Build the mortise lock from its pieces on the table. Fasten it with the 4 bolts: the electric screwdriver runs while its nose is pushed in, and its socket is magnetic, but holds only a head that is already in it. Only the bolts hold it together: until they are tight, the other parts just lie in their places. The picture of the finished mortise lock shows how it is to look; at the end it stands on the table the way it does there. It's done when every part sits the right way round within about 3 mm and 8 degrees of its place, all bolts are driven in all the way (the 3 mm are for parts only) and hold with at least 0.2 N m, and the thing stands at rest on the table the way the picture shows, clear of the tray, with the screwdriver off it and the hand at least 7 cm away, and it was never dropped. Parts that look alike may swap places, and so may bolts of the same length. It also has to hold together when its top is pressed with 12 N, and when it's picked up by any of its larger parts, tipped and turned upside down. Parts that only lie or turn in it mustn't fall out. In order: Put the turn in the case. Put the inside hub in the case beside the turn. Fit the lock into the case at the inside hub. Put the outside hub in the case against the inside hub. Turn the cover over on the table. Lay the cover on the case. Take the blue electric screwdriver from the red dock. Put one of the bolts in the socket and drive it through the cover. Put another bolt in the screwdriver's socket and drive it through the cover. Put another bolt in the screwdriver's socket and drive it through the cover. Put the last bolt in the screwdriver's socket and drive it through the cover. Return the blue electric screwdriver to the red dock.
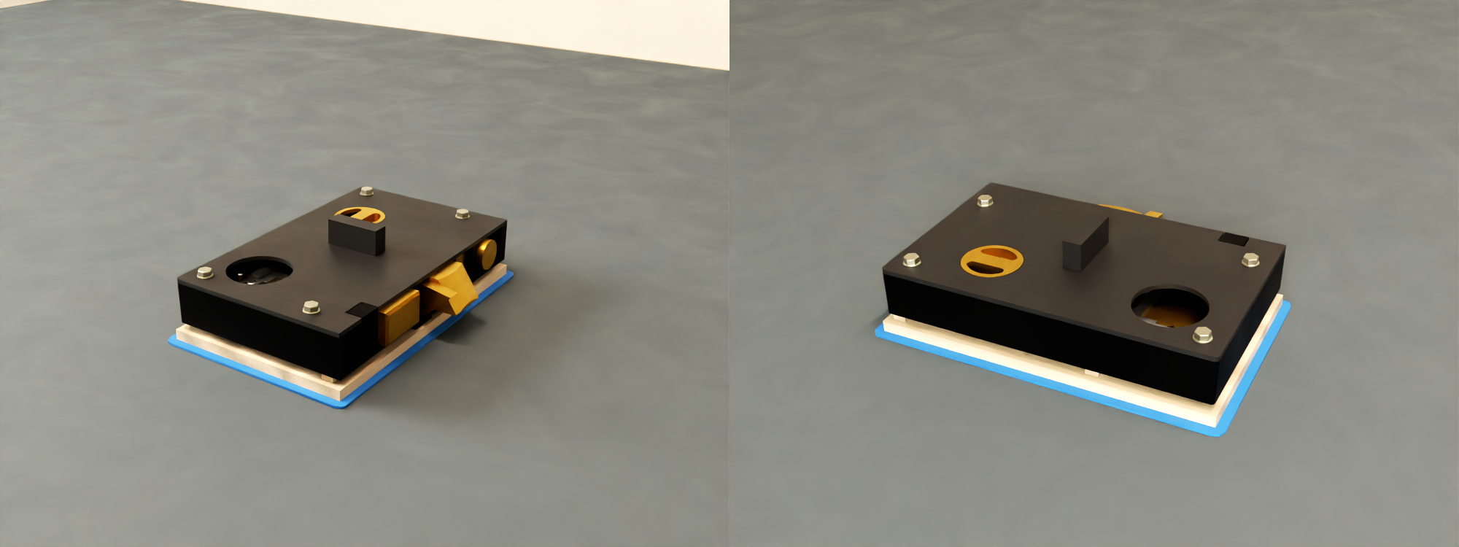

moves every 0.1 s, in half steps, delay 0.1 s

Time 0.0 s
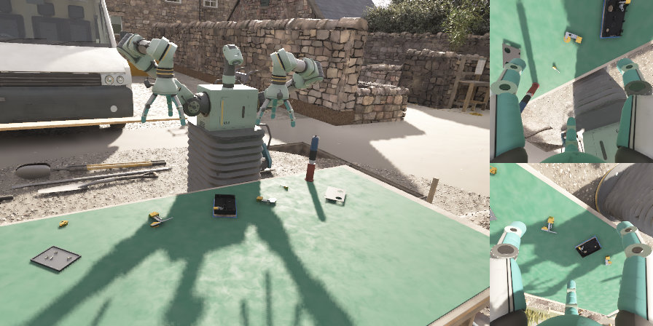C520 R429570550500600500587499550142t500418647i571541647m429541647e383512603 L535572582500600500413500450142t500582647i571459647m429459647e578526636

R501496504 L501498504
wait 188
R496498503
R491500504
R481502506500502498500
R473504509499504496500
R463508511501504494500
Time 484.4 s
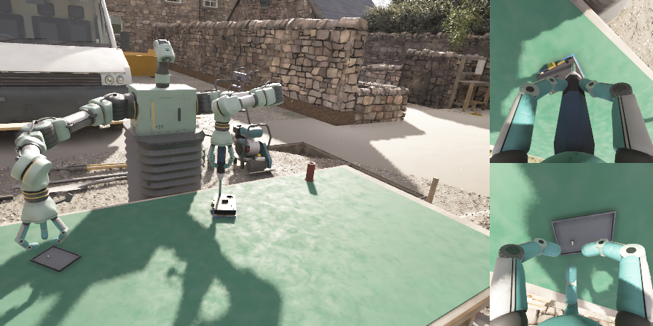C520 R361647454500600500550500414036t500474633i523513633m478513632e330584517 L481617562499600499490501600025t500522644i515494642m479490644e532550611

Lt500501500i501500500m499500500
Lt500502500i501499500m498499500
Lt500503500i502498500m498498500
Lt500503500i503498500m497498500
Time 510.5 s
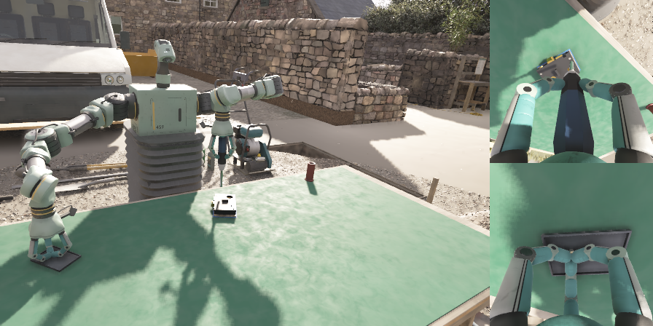C520 R363660455500600499559499419001t500491630i507504630m493503629e331591518 L483607563503600501490499600026t500522644i518490644m482490644e530542612

Lt499475486
Lt499475486
Lt499475486
Lt499475486
Rt500501501 Lt499475486
R501496504 Lt499475486
R501494504i498499500 Lt499475486
R501486504 Lt499475486
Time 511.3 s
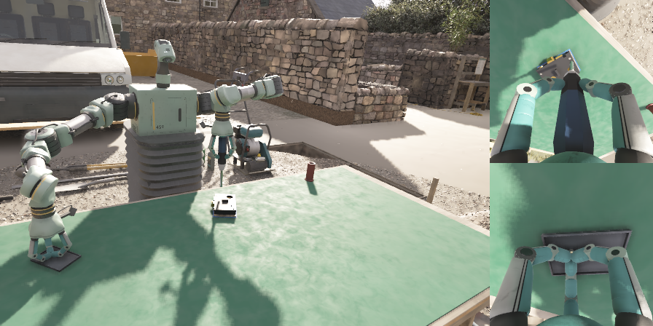C520 R363660455500600499559499419001t500491630i507504630m493504630e331591518 L483607563503600501490499600026t500522644i518490644m482490644e530542612

R500476502m502499500 Lt499475486
R500468502t500501500 Lt499475486
R501466504t500502499 Lt499475486
R501474504i497498498m502499499 Lt499475486
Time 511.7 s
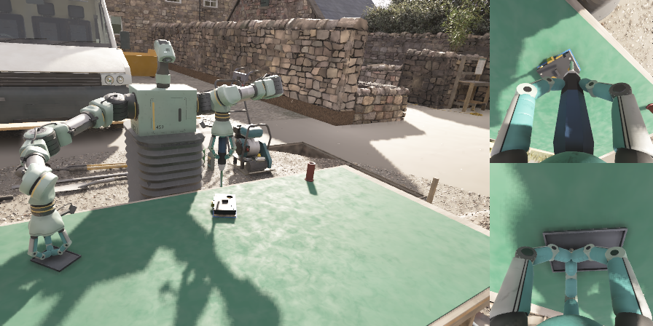C520 R363656455500600499559499419000t500491631i507504631m493504631e330589518 L483607562503600502490499600026t500522644i518490644m482490644e530542612

Lt499475486
Lt499475486
Lt499475486
Lt499475486
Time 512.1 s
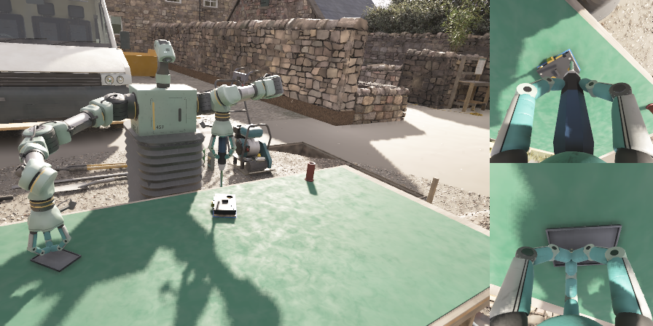C520 R363654455500600499559499419000t500492631i507504631m493504631e330588518 L483607562503600501490499600026t500522644i518490644m482490644e530542612

Lt499475486
Lt499475486
Lt499475486
Lt499475486
Lt499475486
Lt499475486
Lt499475486
Lt499475486
Lt499475486
Lt499475486
Lt499475486
Lt499475486
Lt499475486
Lt499475486
Lt499475486
Lt499475486
Lt499475486
Lt499475486
Lt499475486
Lt499475486
Lt499475486m534519472
Lt499475486
Lt499475486
Lt499475486
Lt499475486
Lt499475486
Lt499475486m534520471
R501494504 Lt499475486
R501490504 L500490502t499475486
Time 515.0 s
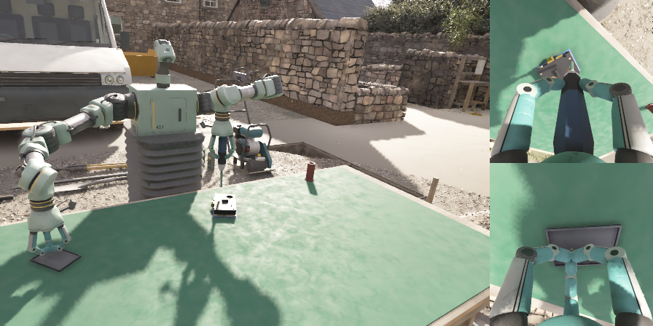C520 R363654455500600499559499419000t500492631i507504631m493504631e330588518 L483607562503600501490499600026t500522644i518490644m482489644e530542612

R501482504500496498500 L498482500500498502500t499475486
R503474507500488498500 L495474493499490504500t499475486
R508468511499472494500 L486472480498476509500t499475486
R516468519499452492500 L477474462499456516500t499475486
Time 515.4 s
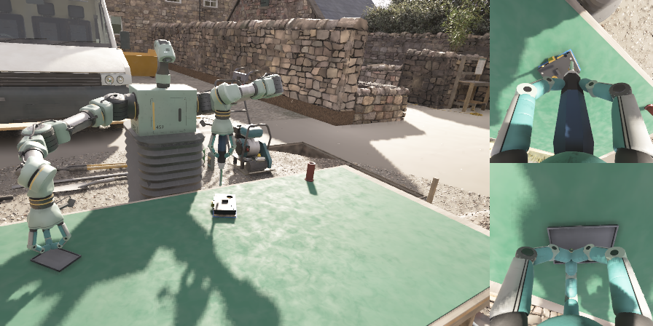C520 R364651456502600499564498423000t500492631i507504631m493504631e329586518 L482605561501600501485499599026t500522644i518490644m482489644e530541612

R523470524498430488500 L467478443500440524500t499475486
R528474529497412484500 L458486427504424530500t499475486
R532478531495400483500 L454492417508416533500t499475486
R531480533490396481500 L449498414513412534500t499475486
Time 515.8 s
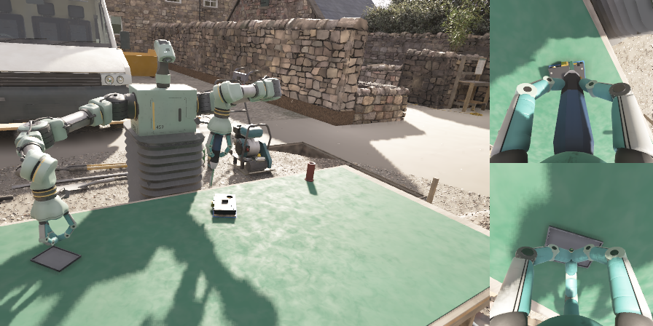C520 R368647460510599500592491461000t500492631i507504631m493504631e325584520 L475602549484599500447492585026t500522644i518490644m482489644e527546605

R531482535486396480500 L451498414517412536500t499475486
R531482535484396479500 L450498418521414537500t499475486
R533482535482396479500 L452498417525416538500t499475486
R533484533478396480500 L452502415531418537500t499475486
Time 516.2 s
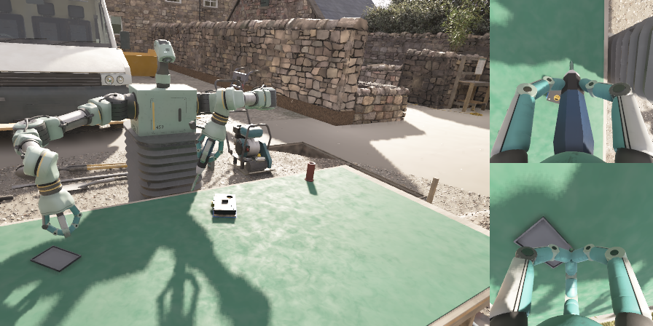C520 R374644465522598502595479524000t500492631i507504631m493504631e320584522 L465603533464593499417468545026t500522644i518491644m482489644e522555595

R533486533476396480500 L451506414535418536500t499475486
R531490533472398481500 L451516414542420537500t499475486
R531494535470398479500 L450524416544424537500t499475486
R531496535466400480500 L452534417545428536500t499475486
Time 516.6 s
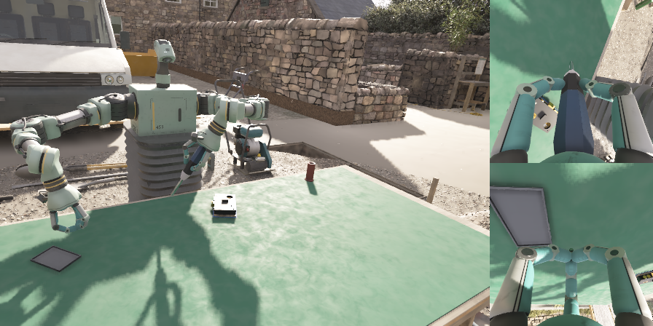C520 R380643471532595503560478577000t500492631i507504631m493504631e316584524 L456605518445583498417445492026t500522644i518491644m482489644e513564585

R533498535463400478500 L451538424545436534500t499475486
R533496533461402479500 L456538439538448529500t499475486
R533498533459402479500 L461536456531464523500t499475486
R533498533455404478500 L469528475517478513500t499475487
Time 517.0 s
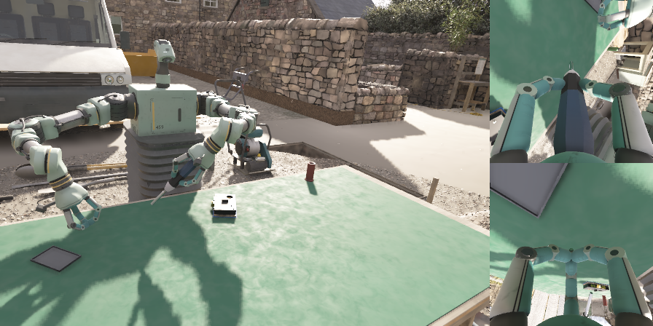C520 R386643476542591504503494600000t500492631i507504631m493504631e313585526 L448612505431573496437438453026t500522644i518491644m483489644e502574577

R533498535453406478500 L476522490t499475487
R531498535451408477500e489504508 L482514499t499476487
R531498535449408477500 L486508503500498500500t499476486m533521471
R533498535445410476500 L491504504t499476486i467516475
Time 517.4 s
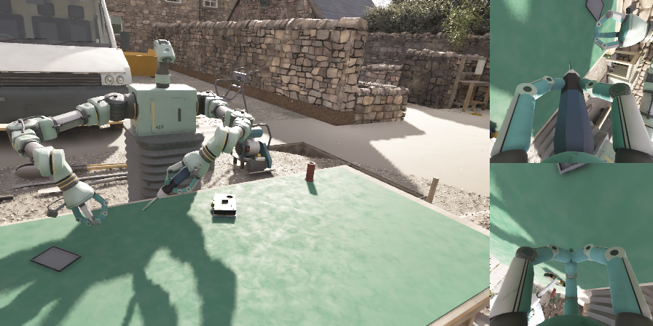C520 R391643481552586505451525583000t500492631i507504631m493504631e310586528 L444616503429571496441438448026t500522644i518491644m483489644e499577575

R533500533443412476500 Lt499476486
R533502533439414477500 Lt499476486
R533504533437414477500 Lt499476486
R533508535435416478500 Lt499476486
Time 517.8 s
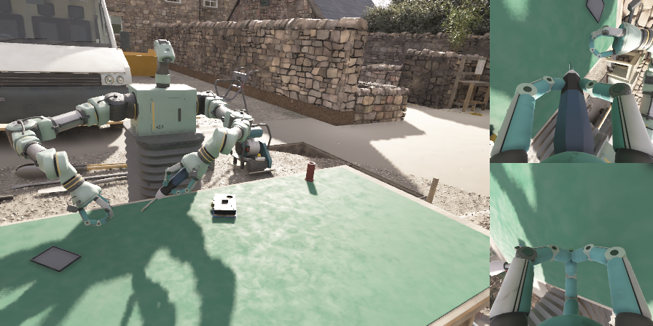C520 R397644487561579505424556534000t500492631i507504631m493504631e308588530 L443617503430571496441439447026t500522644i518491644m483489644e499577575

R533512535432418476500 Lt499476486
R533514535430420476500 Lt499476486
R533514535428422475500 Lt499476486
R533514535426424475500 Lt499476486
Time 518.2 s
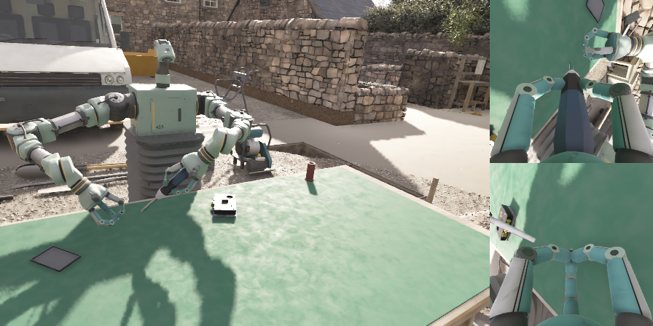C520 R403646492569572505432568471000t500492631i507504631m493504631e307592532 L443617503430571496441439447026t500522644i518491644m483489644e499577575

R531514535426428475500 Lt499476486m533522471
R531512533427432477500 Lt499476486
R528512529431440478500 Lt499476486
R525508524442452482500 Lt499476486
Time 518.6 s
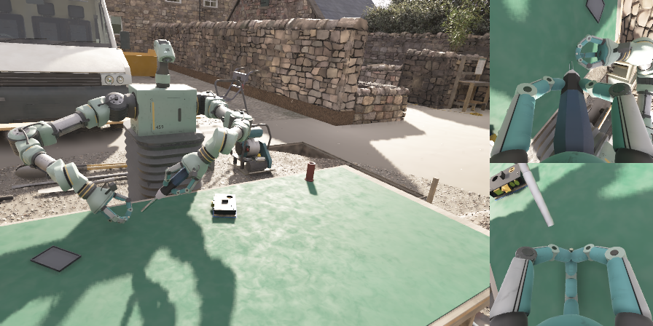C520 R409649498577564506464551422000t500492631i507504631m493504631e307596533 L443617503430571496441439447026t500522644i518491644m482489644e499577575

R518506519457466486500 Lt499476486i467516475
R510500512474480491500 Lt499476486
R505500507487490496500 Lt499476486
Lt499476486
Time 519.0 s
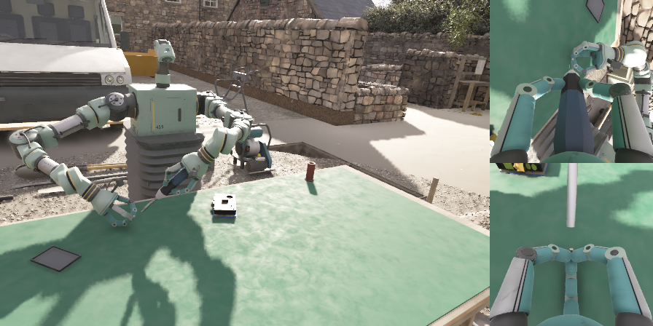C520 R411650500580560506480536409000t500492631i507504631m493504631e307598534 L443617503430571496441439447026t500522644i518490644m482489644e499577575

Lt499476486
Lt499476486
Lt499476486
Lt499476486m534521470
Lt499476486
Lt499476486
Lt499476486
Lt499476486
Lt499476486
Lt499476486
Lt499476486
Lt499476486
Lt499476486
Lt499476486
Lt499476486
Lt499476486
Lt499476486i467515475
Lt499476486
Lt499476486
Lt499476486
Lt499476486
Lt499476486
Lt499476486
Lt499476486
Lt499476486m534522470
Lt499476486
Lt499476486
